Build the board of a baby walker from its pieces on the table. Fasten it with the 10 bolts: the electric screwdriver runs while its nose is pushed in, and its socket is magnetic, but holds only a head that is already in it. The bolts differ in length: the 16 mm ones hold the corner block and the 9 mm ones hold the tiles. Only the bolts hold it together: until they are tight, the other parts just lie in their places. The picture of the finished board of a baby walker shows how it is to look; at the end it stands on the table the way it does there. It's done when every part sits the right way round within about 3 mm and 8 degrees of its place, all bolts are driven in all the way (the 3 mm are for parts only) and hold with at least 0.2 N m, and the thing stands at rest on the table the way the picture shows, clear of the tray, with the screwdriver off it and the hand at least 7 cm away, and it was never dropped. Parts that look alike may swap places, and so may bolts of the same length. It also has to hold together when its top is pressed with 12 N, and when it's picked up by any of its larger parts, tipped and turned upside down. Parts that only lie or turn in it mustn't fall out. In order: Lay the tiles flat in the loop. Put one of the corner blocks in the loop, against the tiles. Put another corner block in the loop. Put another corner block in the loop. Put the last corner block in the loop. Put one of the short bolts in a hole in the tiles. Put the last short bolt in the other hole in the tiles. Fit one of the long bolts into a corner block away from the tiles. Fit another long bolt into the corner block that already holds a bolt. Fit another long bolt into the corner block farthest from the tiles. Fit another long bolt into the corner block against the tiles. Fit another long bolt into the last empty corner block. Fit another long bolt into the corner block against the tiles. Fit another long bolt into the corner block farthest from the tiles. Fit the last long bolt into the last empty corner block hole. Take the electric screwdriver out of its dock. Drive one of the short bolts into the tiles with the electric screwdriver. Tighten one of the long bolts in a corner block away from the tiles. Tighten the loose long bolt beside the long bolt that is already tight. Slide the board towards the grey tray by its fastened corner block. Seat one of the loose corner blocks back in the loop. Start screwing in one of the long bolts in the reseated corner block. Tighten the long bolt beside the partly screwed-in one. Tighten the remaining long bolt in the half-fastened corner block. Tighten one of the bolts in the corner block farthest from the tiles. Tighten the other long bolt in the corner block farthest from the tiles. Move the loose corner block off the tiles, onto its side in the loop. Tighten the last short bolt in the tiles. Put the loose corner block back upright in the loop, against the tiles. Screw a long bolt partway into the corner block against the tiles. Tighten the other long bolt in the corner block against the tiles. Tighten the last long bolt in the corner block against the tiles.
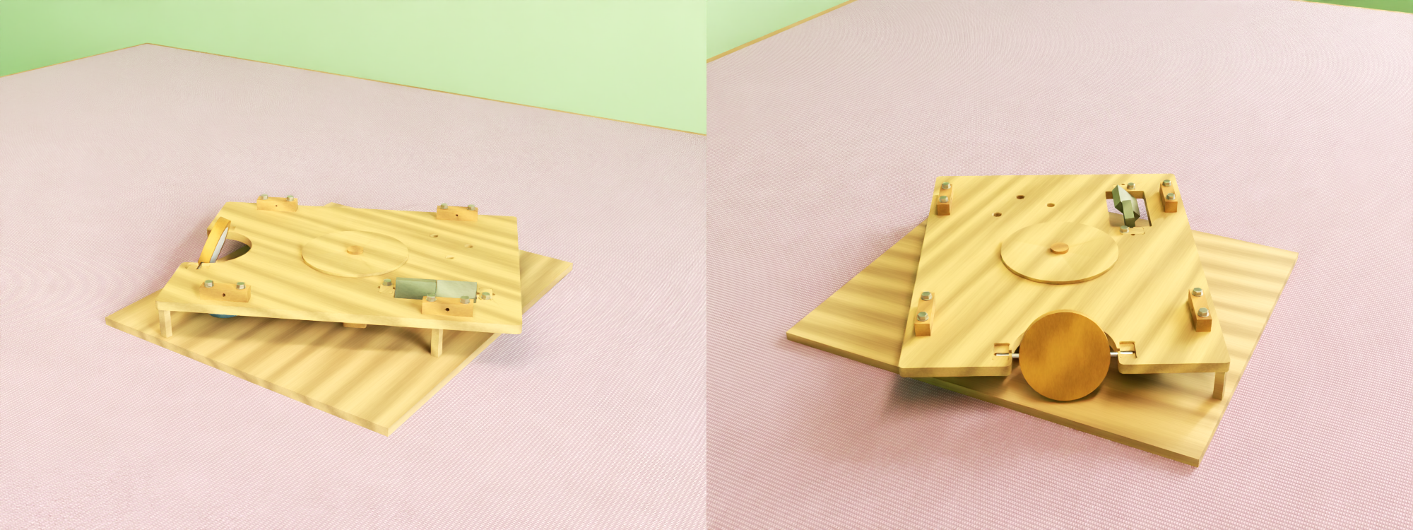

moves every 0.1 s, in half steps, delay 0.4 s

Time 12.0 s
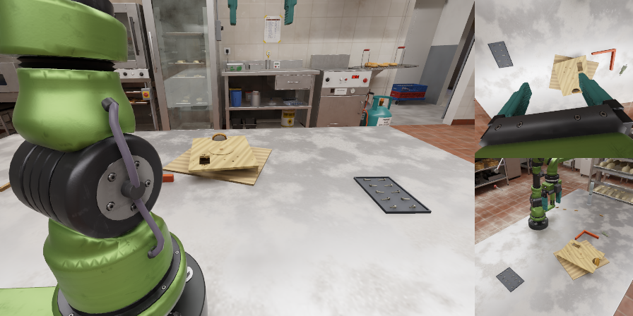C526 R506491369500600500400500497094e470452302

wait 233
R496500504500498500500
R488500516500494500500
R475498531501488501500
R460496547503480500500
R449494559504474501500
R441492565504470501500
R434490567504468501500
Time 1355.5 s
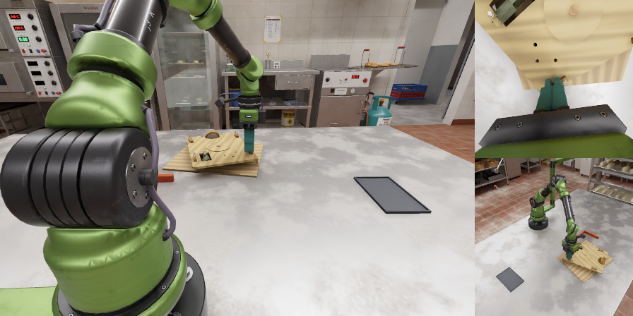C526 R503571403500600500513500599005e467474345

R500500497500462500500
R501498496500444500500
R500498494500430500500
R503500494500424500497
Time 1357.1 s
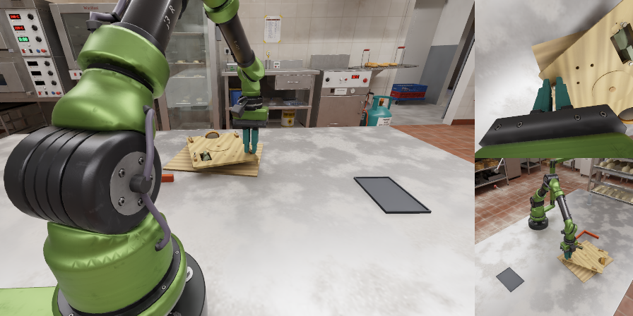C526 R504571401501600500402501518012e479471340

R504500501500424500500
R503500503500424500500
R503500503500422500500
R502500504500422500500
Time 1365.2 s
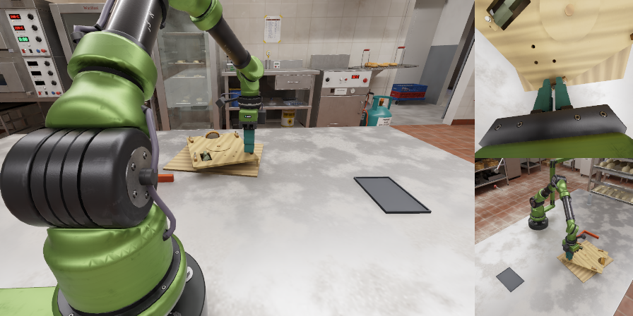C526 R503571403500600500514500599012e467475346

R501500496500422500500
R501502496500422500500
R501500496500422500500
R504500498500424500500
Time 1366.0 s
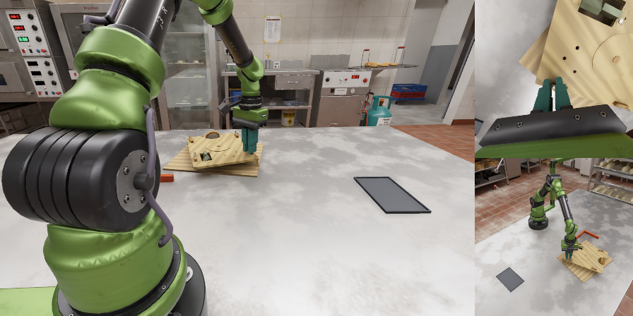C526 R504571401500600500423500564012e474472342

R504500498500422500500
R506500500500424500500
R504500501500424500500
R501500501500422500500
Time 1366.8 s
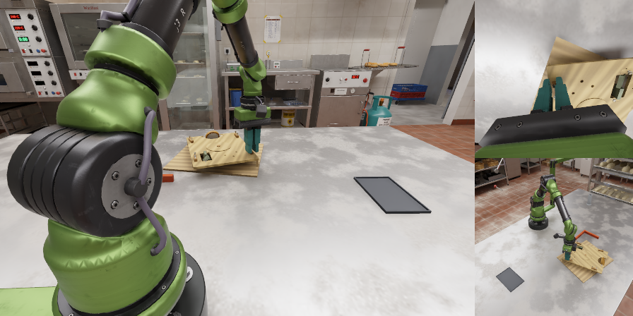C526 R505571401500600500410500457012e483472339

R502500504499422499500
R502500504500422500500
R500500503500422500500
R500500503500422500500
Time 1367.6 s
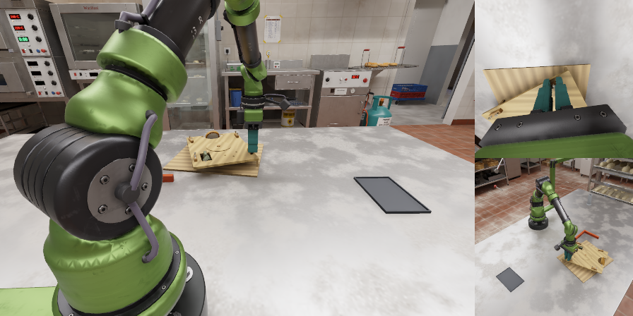C526 R506571402501600500502500400012e491473337

R499500501500458500500
R499498501500478500500
R500500500
hold
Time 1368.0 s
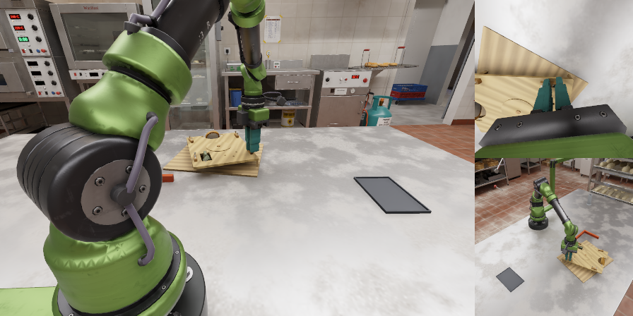C526 R506571403500600500554500416012e494475336

hold
hold
hold
hold
hold
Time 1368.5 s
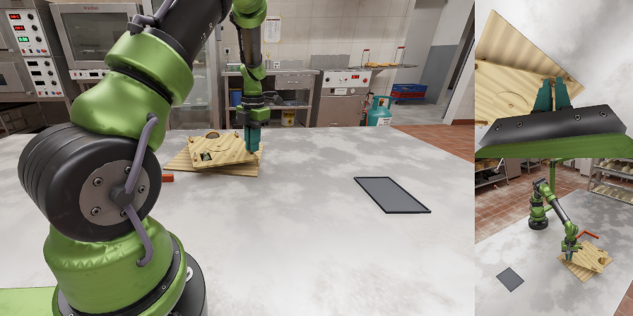C526 R506571403500600500566500424012e495475336

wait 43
R500500500500500500497
R500500500500500500508
hold
R500500500500500500497
hold
hold
R500500500500500500508
R500500500500500500497
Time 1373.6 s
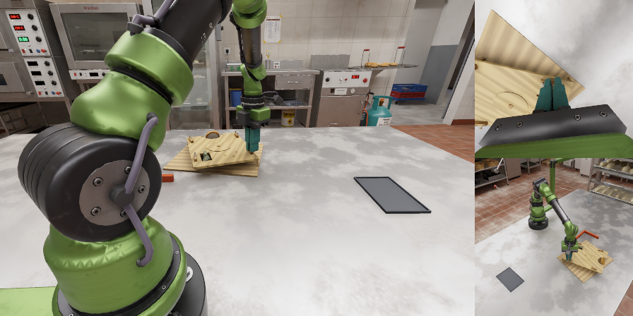C526 R506571403500600500565500424010e495475336

R500500500500506500500
R500498500500522500500
R501498499500542500497
R501498499500560500500
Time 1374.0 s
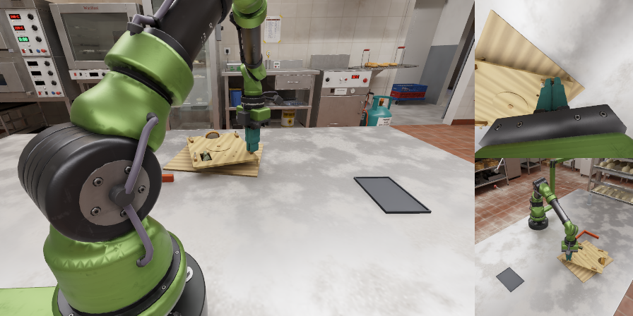C526 R506571403500600500565500424005e495475336

R503498497500574500500
R503500497500578500500
R501500496500578500508
R501500496500578500500
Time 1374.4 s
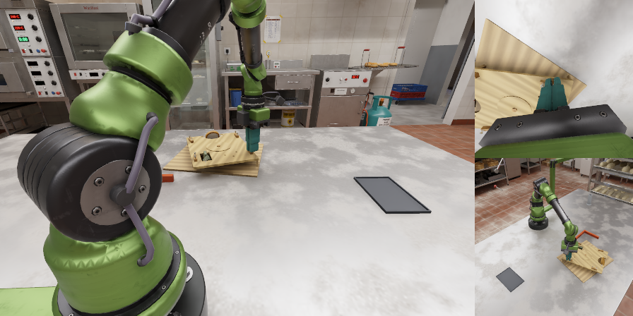C526 R506571403500600500553500415005e494475336

R500500494500578500500
R497500494500576500500
R497500494500576500500
R497500494499578501500
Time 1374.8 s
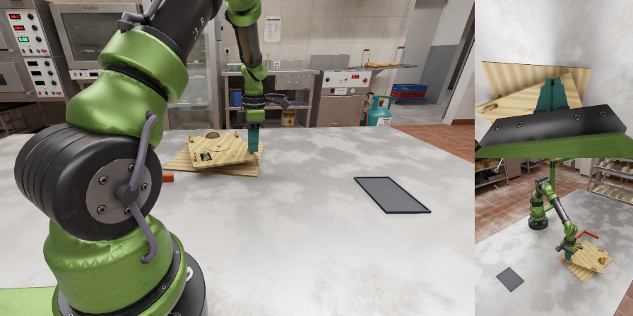C526 R506571403500600500500500400005e491473337

R496500496499578501500
R496500496499578501500
R497500497500578500500
R496500499500578500500
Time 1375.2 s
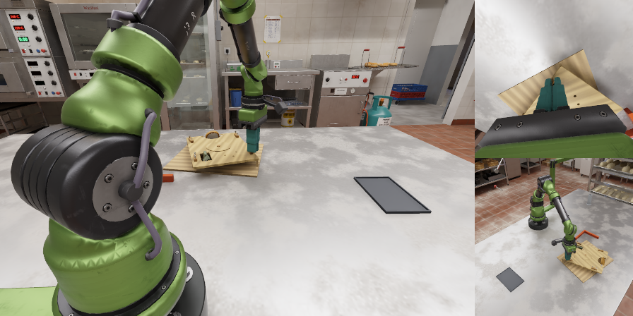C526 R506571402500600501452501412005e487472338

R496500499500576500500
R496500499499576501500
R496500499499578501500
R496500502500578500500
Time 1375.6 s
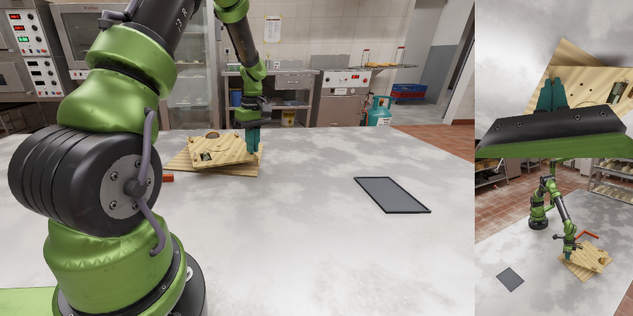C526 R505571401500600500409500459005e483472339

R496500502500578500500
R497500503500576500500
R497500503500576500500
R497500503500578500500
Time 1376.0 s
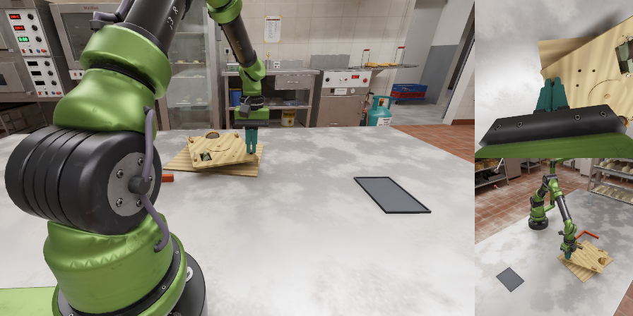C526 R505571401500600500401500515006e479472340

R497500503501578499500
R497500503501578499500
R499502504500578500500
R499502504501578501500
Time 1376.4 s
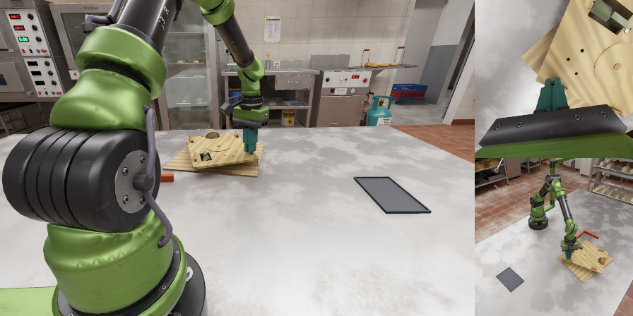C526 R504571401500600500425500566005e475472342

R499502504501570501500
R499502504500554500500
R499502501500536500514
R499500501500516500506
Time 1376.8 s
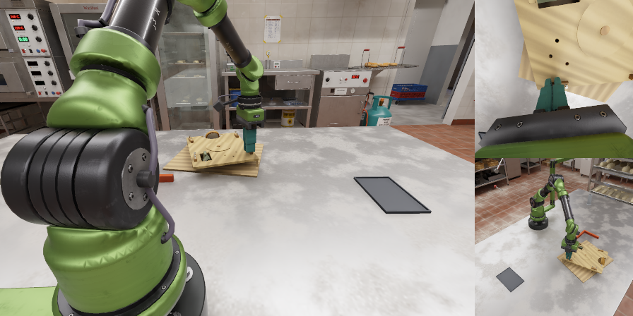C526 R503571402500600500473500596006e470473344

R499500501500504500500
hold
hold
hold
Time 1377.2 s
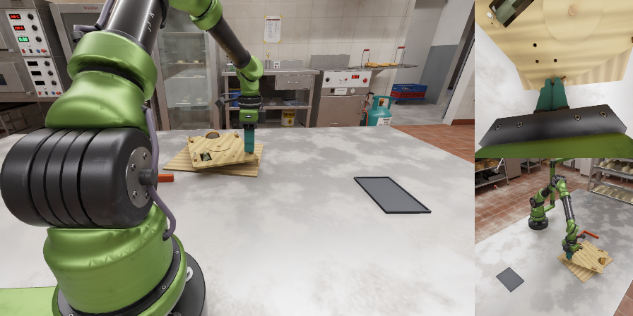C526 R503571403500600500514500599005e467474346

R501500499500492500500
R501500499500478500500
R501500499500460500500
R500500497500440500500
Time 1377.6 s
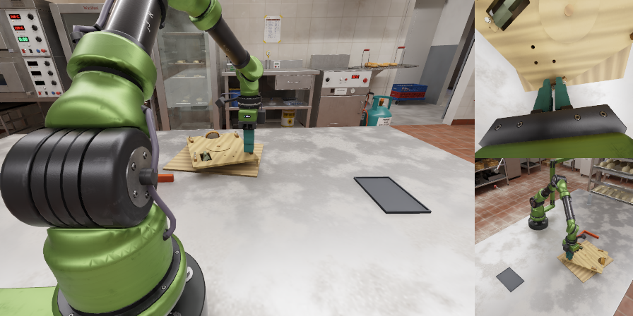C526 R503571403500600500516500599011e467475346

R500500497500426500500
R503500497500422500500
R504500496500422500500
R501498496500422500500
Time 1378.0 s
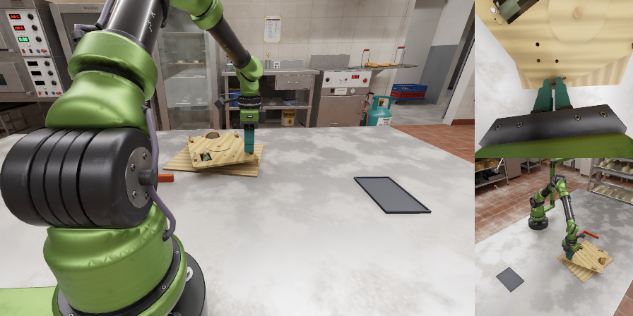C526 R503571403500600500500500600011e468474345

R503498497500422500500
R503500497500424500500
R504500498500424500500
R503500500500422500500
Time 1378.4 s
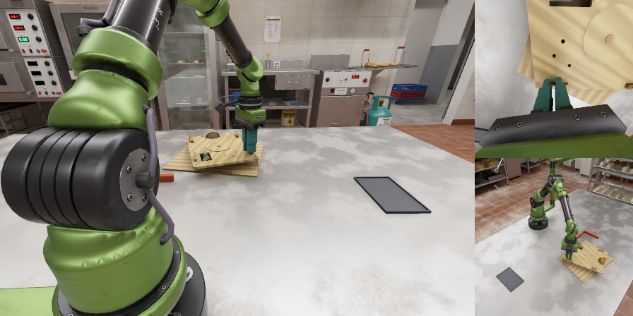C526 R504571402500600500447500585011e473473343

R504498501500422500500
R506500500500422500500
R506500500499422499500
R504500501499424499500
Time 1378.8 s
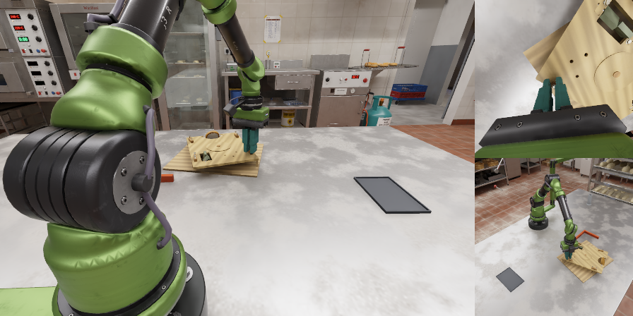C526 R504571401500600500410500543011e477472341

R504500501500424500500
R504500498500422500500
R503500500500422500500
R501500501500422500500
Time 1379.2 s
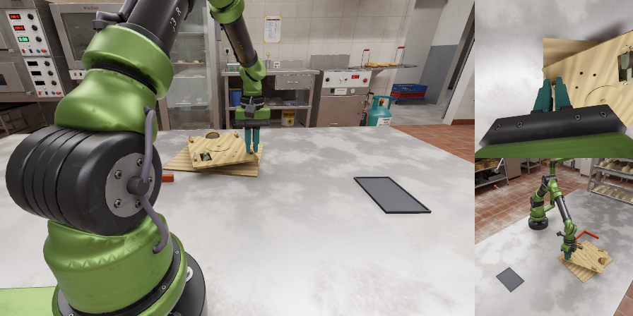C526 R505571401500600500401500487011e481472340

R503500503500422500500
R504500504500422500500
R503500506500424500500
R500500506500424500500
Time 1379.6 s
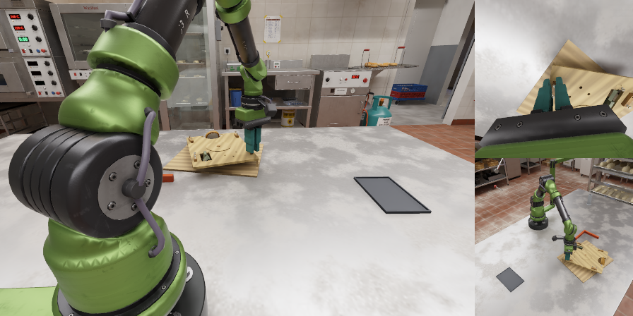C526 R506570401500600500424500435011e485472338

R499500504500422500500
R499500501500422500500
R500502503500422500500
R500502503500422500500
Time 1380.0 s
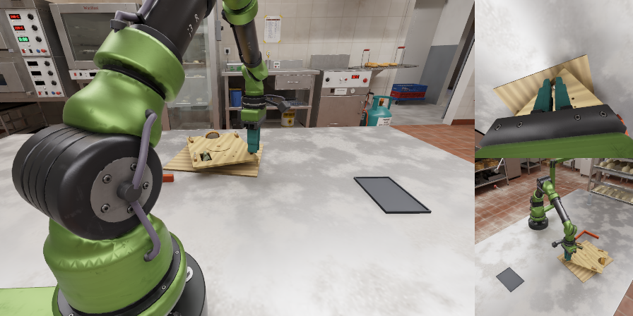C526 R506571402500600500471500404011e489473338

R499500504500430500500
R500498503500446500500
R499500501500464500500
R499500501
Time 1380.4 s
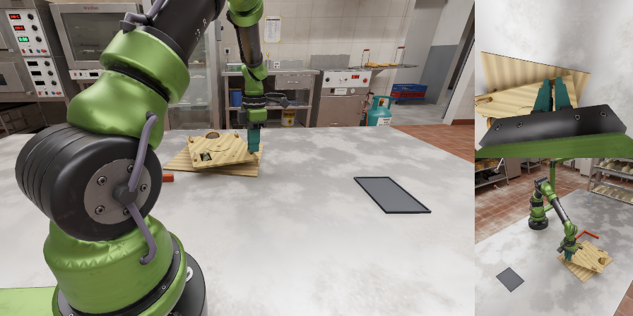C526 R506571403500600500528500404011e493474337

R499500501500496500500
hold
hold
hold
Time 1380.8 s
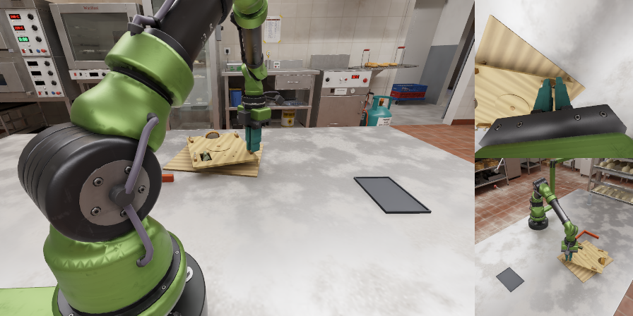C526 R506571404500600500564500423011e495475336

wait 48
R501500499
hold
R501500499500508500500
R501502499500520500500
R501502499500536500500
R500500497500550500500
R498500496500558500500
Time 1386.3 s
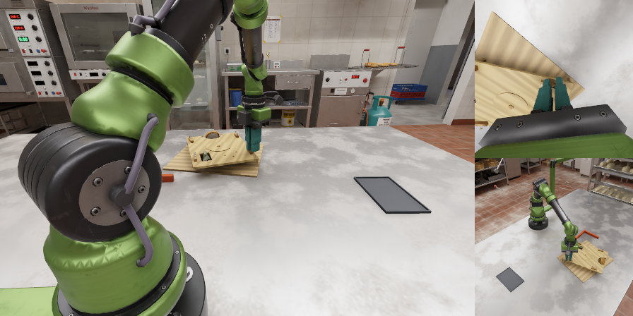C526 R506571403500600500565500424011e495475336

R498500496500558500500
R501498496500558500500
R501498496500558500500
R500500497500558500500
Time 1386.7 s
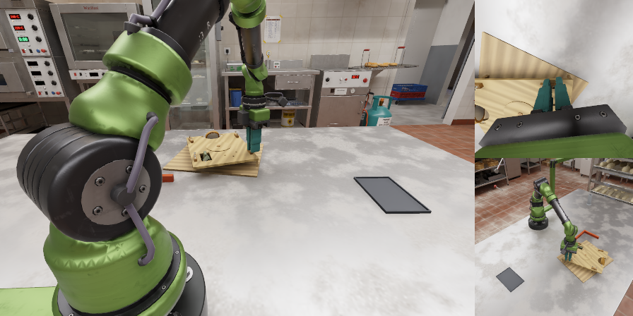C526 R506571403500600500540500408011e494475337

R500500500500558500500
R499500499500558500500
R500498497500560500500
R500500497500558500500
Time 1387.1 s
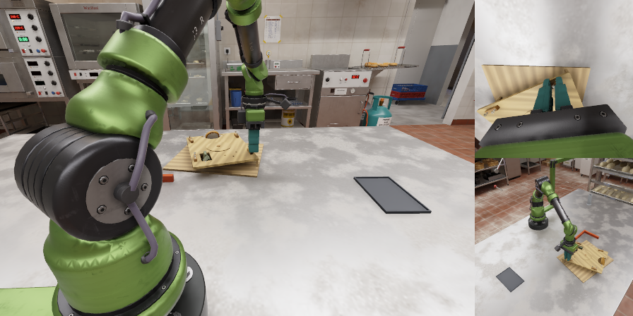C526 R507571402500600500498500400011e491473337

R500500500500558500500
R499500499500550500500
R500500500500538500500
R499500501500522500500
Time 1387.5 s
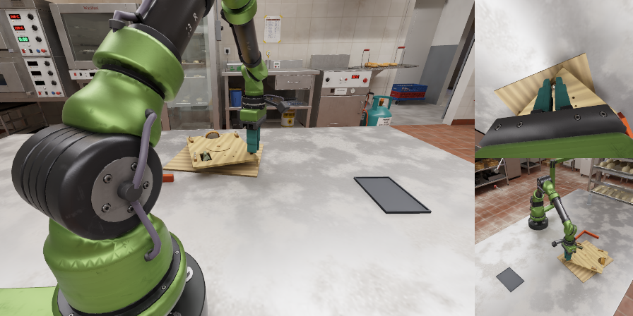C526 R506570402500600500455500410011e488473338

R496500502
R496500502
R496502504500500500500
R496502504
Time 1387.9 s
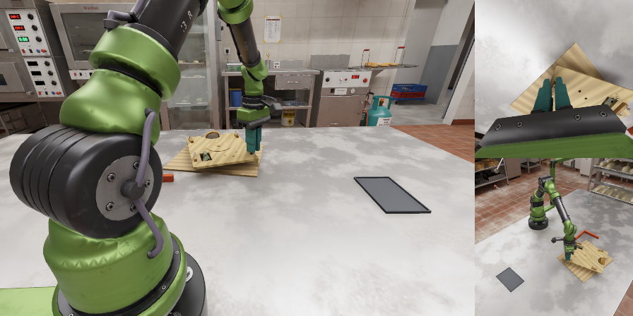C526 R506571402500600500429500430011e486472338

R497500503
hold
hold
hold
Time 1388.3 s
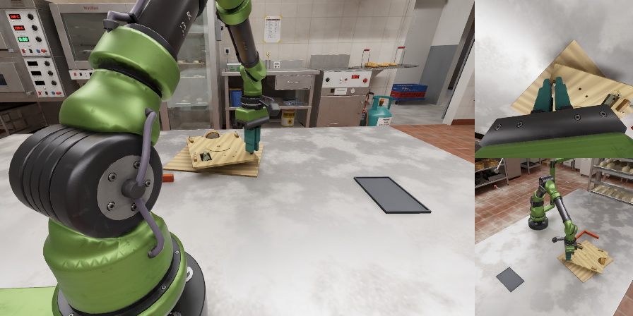C526 R505571402500600500428500431011e485472339

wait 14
R499500499
R500500497
hold
hold
hold
hold
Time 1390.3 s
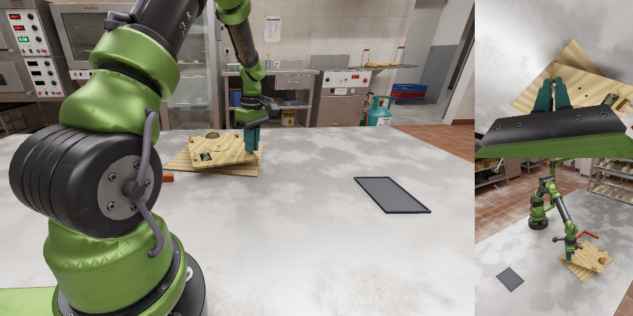C526 R505571402500600500428500431011e485473339

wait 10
R500498500500500500497
R500498500500500500506
R500500500
hold
R500500500500500500506
R500500500500500500506
hold
